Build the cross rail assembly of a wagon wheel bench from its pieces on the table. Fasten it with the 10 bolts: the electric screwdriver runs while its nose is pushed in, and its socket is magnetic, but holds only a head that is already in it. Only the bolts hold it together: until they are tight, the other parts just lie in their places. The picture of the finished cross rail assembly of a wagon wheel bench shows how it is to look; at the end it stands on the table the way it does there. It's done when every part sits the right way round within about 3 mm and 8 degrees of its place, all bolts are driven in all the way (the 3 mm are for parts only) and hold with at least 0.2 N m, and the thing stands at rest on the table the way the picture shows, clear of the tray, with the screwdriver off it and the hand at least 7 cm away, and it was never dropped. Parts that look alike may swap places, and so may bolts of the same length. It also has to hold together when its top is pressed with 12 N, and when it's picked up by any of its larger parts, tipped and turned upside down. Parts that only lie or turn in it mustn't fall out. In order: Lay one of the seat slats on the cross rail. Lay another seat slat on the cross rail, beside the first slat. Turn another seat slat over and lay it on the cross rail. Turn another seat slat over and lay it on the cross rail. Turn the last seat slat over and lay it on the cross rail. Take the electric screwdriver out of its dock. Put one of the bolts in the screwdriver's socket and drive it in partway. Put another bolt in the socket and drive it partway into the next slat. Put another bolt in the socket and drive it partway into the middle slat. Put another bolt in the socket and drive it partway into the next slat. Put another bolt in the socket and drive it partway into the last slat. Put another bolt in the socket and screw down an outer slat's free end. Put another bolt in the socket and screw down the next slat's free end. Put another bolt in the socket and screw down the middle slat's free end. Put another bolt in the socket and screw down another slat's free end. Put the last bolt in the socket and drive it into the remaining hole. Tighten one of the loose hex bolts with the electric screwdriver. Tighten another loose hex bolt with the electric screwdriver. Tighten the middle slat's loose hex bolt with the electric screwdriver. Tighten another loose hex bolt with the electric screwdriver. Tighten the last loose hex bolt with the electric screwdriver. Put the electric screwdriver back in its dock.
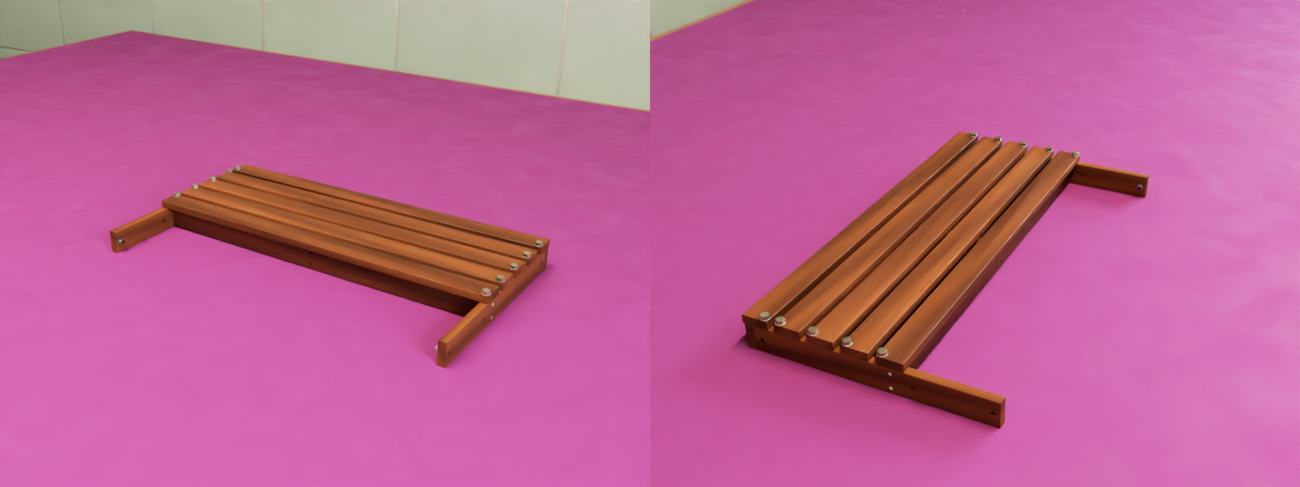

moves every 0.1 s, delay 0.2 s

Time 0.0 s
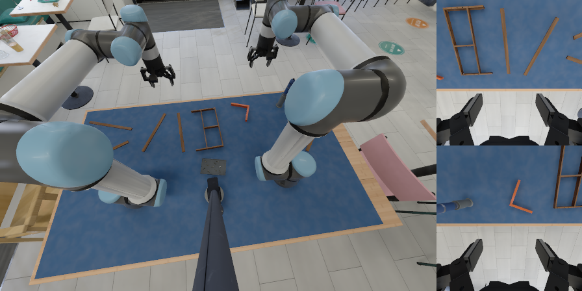C565 R554634434500600500401500487085 L428636399500600500401500487085

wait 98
L500502498500500500460
L501506496500500500460
L503514491500499500460
L505524485500498500483
L506531479500498500500
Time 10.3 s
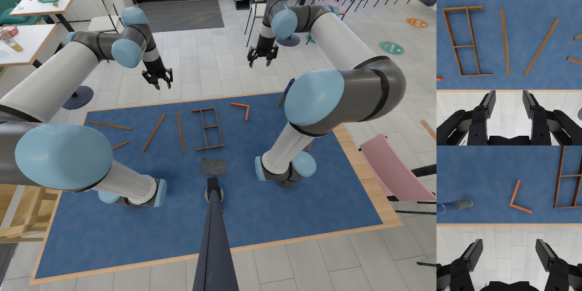C565 R554634434500600500401500487085 L428639397500600500401500486042

L507535476500498500500
L508539474500498500500
L508540473501497500500
L508539473501497500500
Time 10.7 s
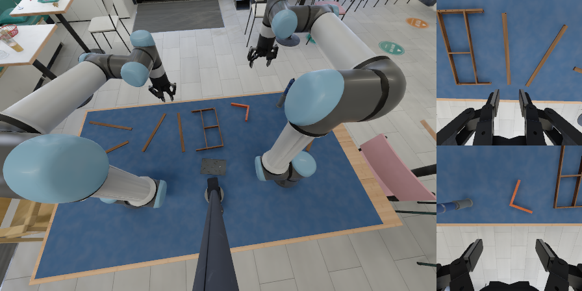C565 R554634434500600500401500487085 L432654387500600499401500483034

L508539474500498500500
L508539474500498500500
L507536475500498500500
L507531478500498500500
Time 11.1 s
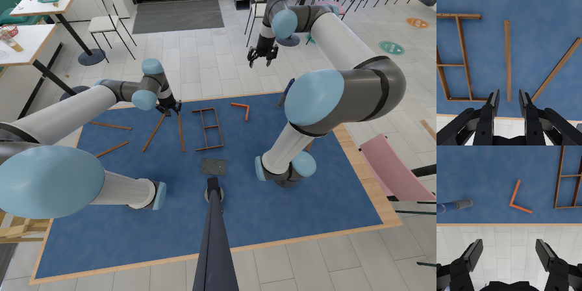C565 R554634434500600500401500487085 L435672376500600500402500479034

L505524483
L503518487500499499500
L502511492
L501506496
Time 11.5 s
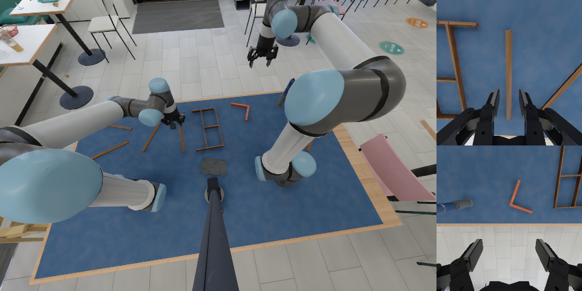C565 R554634434500600500401500487085 L437683368500600500403500477034

hold
hold
hold
hold
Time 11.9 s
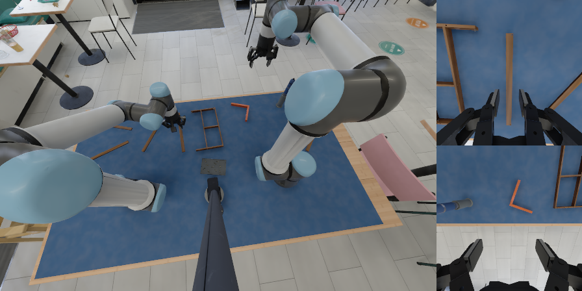C565 R554634434500600500401500487085 L438685367500600500403500477034

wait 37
L500500500500500500503
L500504500500500500503
L500510500500500500496
L500519500
L501528500
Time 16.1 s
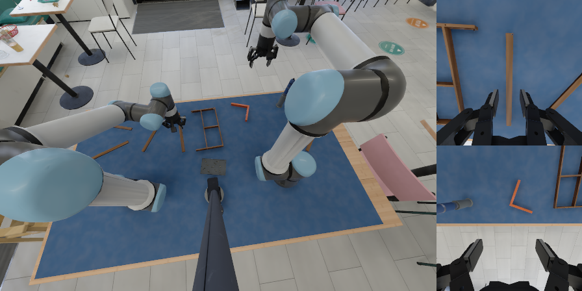C565 R554634434500600500401500487085 L437687367500600500403500477037

L501532500501501500500
L501531500
L500524500
L500515500
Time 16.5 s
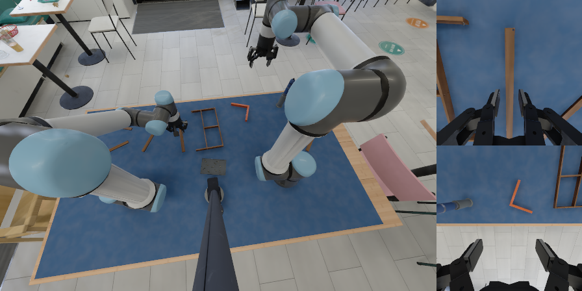C565 R554634434500600500401500487085 L438699367500600500402500478032

L500508500
hold
hold
hold
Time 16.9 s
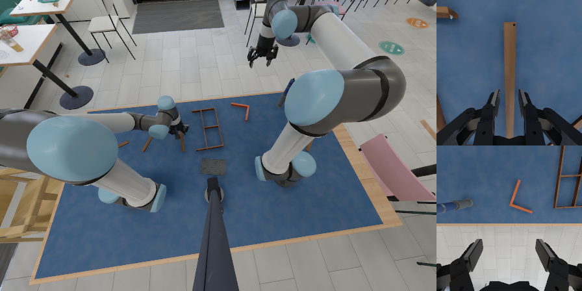C565 R554634434500600500401500487085 L438704367500600500402500478032

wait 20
L500501500
L499503500
L499504500
L500504500
L500504500
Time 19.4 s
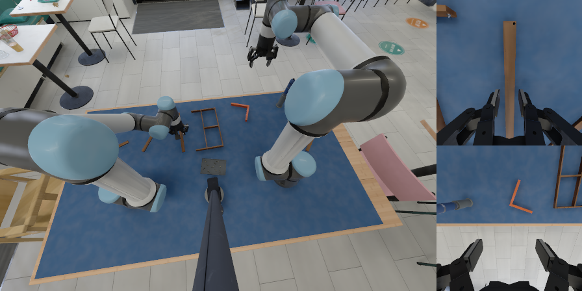C565 R554634434500600500401500487085 L438705367500600500402500478032

L500505500
L500504500
L500504500
L500504500
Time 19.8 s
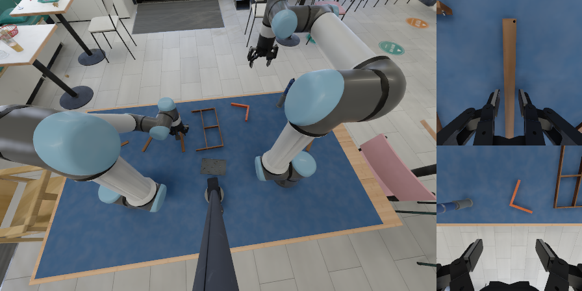C565 R554634434500600500401500487085 L438707367500600500402500478032

L500504500
L500504500
L500505500
L500504500
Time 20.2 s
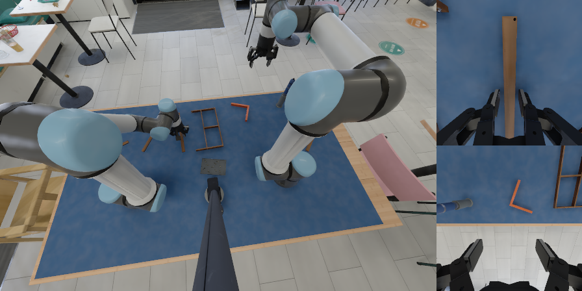C565 R554634434500600500401500487085 L438708367500600500402500478032

L500500500
hold
hold
hold
hold
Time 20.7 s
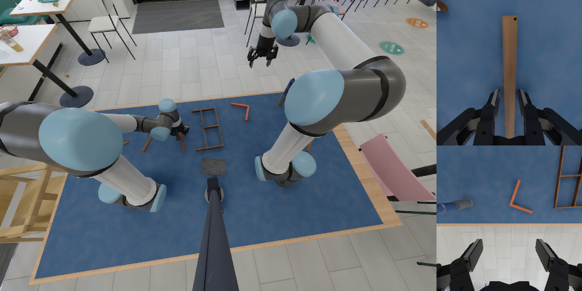C565 R554634434500600500401500487085 L438708367500600500402500478032

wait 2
L499500500500500500492
L499498500
L501498500500500500483
hold
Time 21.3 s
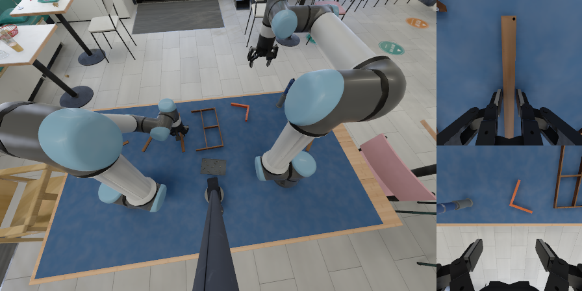C565 R554634434500600500401500487085 L437708367500600500402500478024

hold
hold
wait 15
R500500500500500500460
R504502497500501500460 L500495500
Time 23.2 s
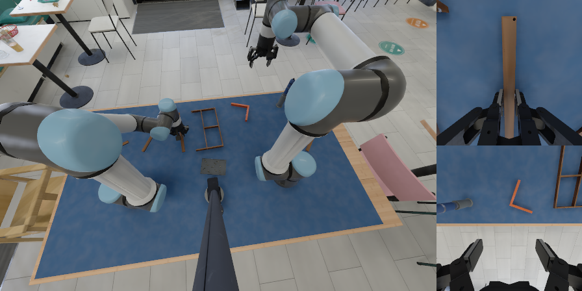C565 R554634434500600500401500487085 L438708367500600500403500478017

R509505494500502500460 L500489500
R519509487500504500486 L503482501
R529515480500506500500 L507479501
R536518475500508500500 L515479502
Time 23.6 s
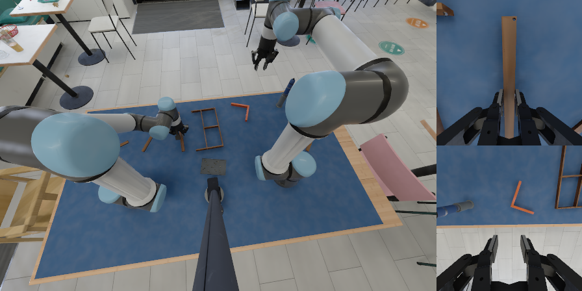C565 R558636431500600500400500490034 L438704367500600500403500478017

R540520472500508500500 L523481503500501500500
R540520472500508500500 L534485505
R541521471500509499500 L545489507500501500500
R540521472500509499500 L550493508499502500500
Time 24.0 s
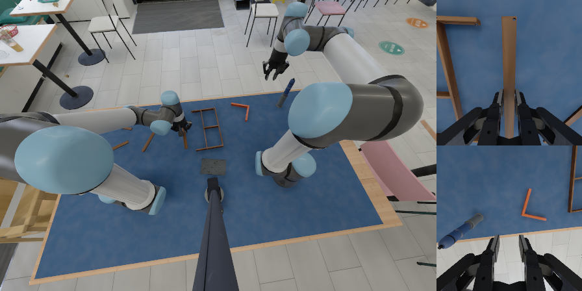C565 R575645419499600500400499502034 L448695369500600501402500479017

R540520472500509499500 L552493508
R540520472500509499500 L553492508500501498500
R542521471500509499500 L554492508501502499500
R541521471499509499500 L552493507500502499500
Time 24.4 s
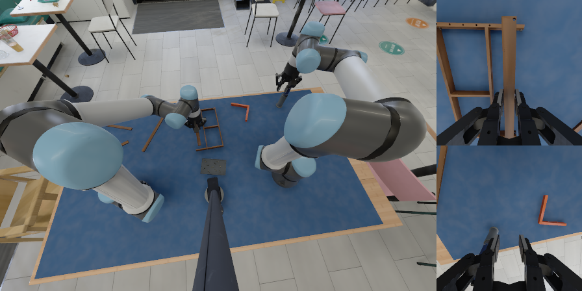C565 R593654407499600500401499516034 L471692372499600500402499481017

R541522471499509499500 L550494506
R542522471500509499500 L543500505500501499500
R541521471500508500500 L533508504
R541521472499508499500 L522515504
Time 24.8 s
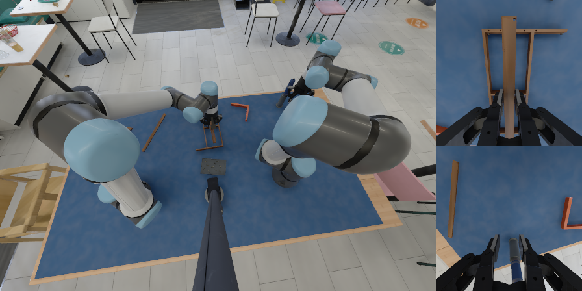C565 R611664394499600500404499529034 L492690375499600500402499483017

R541521472499509499500 L512519502
R542521472500509499500 L505519500
R543520472500509499500 L501515500501501499500
R542520472499509499500 L499508500
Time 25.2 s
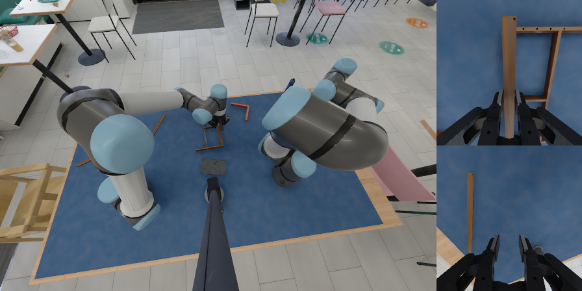C565 R628673382499600501409498541034 L499697376500600500401500483017

R541520472499509499500
R536518475499507499500 L500500500
R529514480499506499500
R521510486499504499500
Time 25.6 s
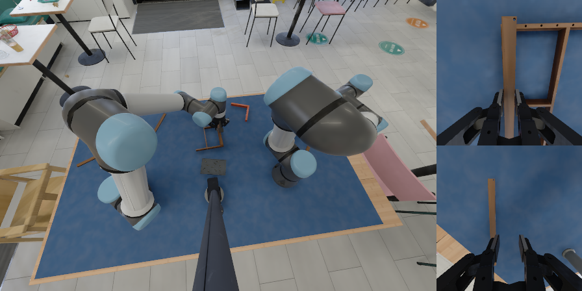C565 R645682370498600500415498552034 L499699376500600500401500484017

R513506492500503499500
R507503496
hold
hold
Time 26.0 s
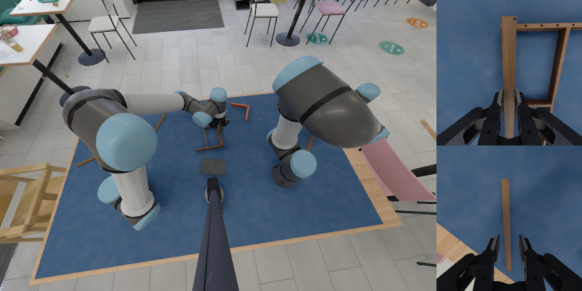C565 R652685365499600501418499557034 L499699375500600500401500484017

hold
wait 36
L500502501500499500500
L501504501500498500500
L502504502
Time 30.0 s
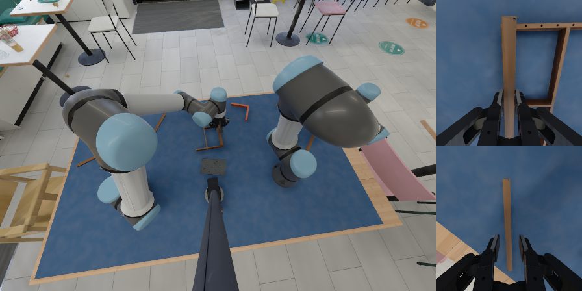C565 R652685365499600500418499557034 L499700376500600500401500483017

L502503502
L501504501
L500505500
L500505499
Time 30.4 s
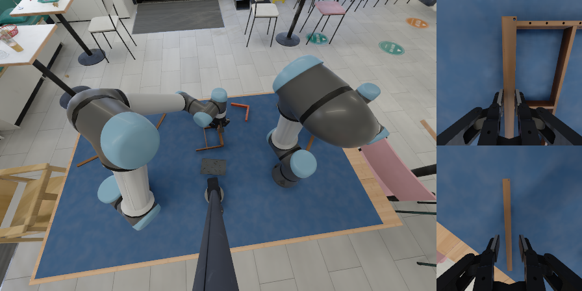C565 R652685365499600500418499557034 L499701376500600500402500482017

L500504500
L500504500
L500504500
L500500500
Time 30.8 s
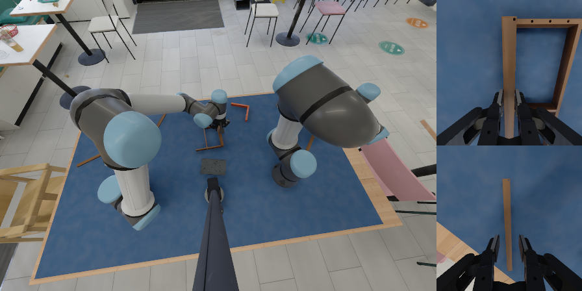C565 R652685365499600500418499557034 L499703376500600500402500482017

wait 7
L500500500500500500514
L500500500500499500506
hold
L500500500500500500500
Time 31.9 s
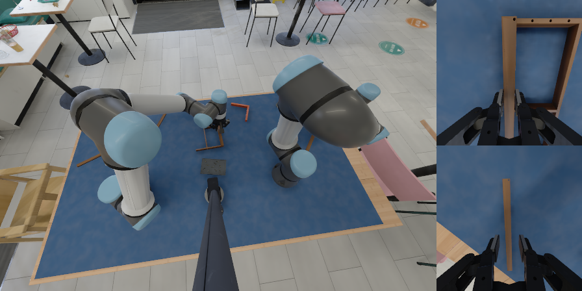C565 R652685365499600500418499557034 L499703376500600500402500482032

L500497500
L500491500
L500483500
L500477500
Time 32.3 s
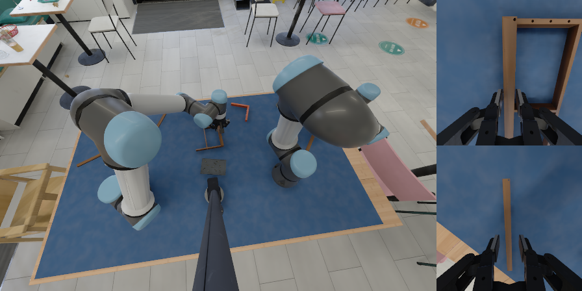C565 R652685365499600500418499557034 L499702376500600500402500481024

L500476500
L500484500
L500492500
L500497500
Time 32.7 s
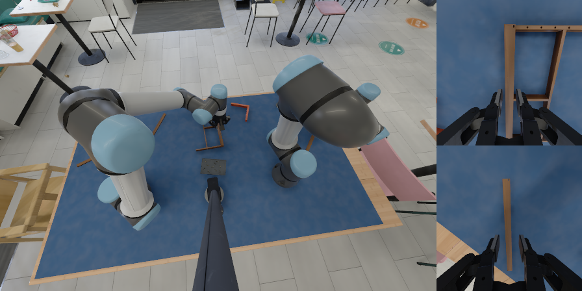C565 R652685366499600500418499557034 L499693376500600500402500481024

hold
hold
hold
hold
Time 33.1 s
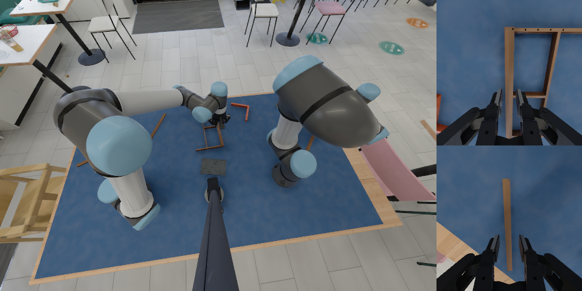C565 R652685365499600500418499557034 L499692376500600500402500481024

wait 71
R500502500500500500503
R501507500
R502515499500499500494
R502525499
R502531499500499500500
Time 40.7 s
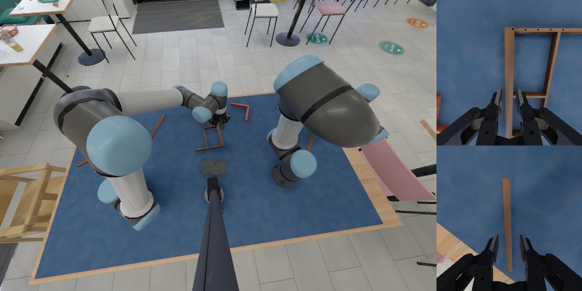C565 R652687365499600500417499557037 L499692376500600500402500481024

R501532499500499499500
R500527499500499499500
R500519500
R500510500
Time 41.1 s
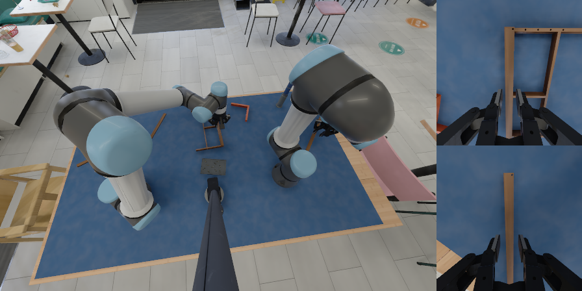C565 R653700365499600500417499555032 L499692376500600500402500481024

R500504500
hold
hold
hold
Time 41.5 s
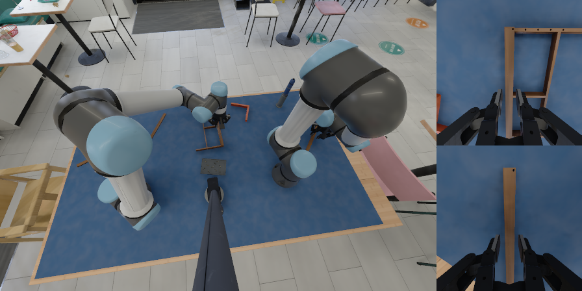C565 R653704365500600500416500555032 L499692376500600500402500481024

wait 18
R500502501
R500504501
R500504500
R499504499
R499504500
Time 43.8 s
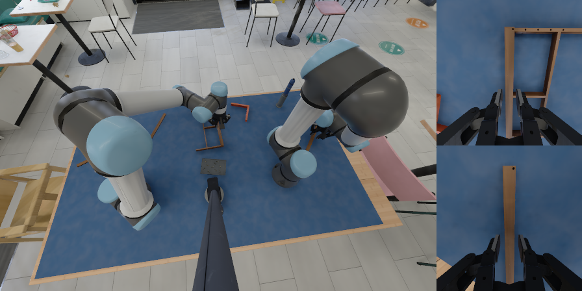C565 R653705365500600500416500555032 L499692376500600500402500481024

R500504500
R500504500
R500504500
R500504500
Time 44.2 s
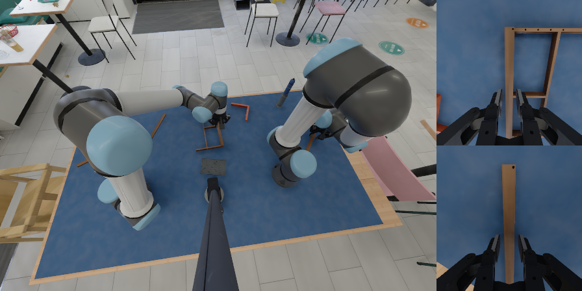C565 R653706365500600500416500555032 L499692376500600500402500481024

R500504500
R500504500
R500504500
R500500500
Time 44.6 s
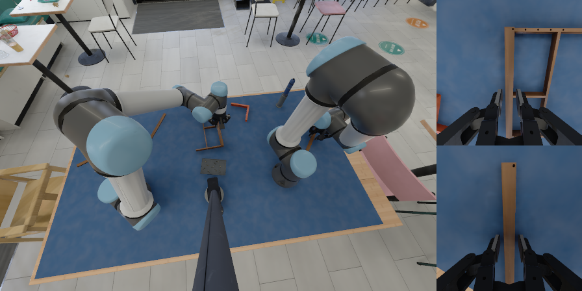C565 R653708365499600500416500555032 L499692376500600500402500481024

hold
hold
hold
hold
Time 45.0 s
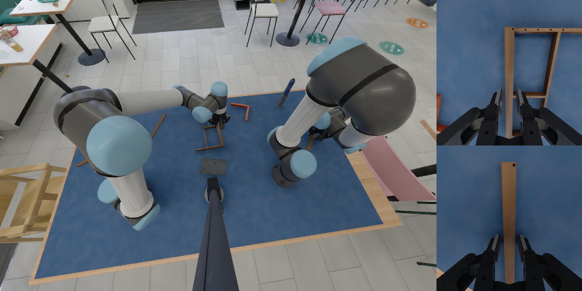C565 R653708365500600500416500555032 L499692376500600500402500481024

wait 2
R500500500500500500492
R500499501
R499498501
R500498500
hold
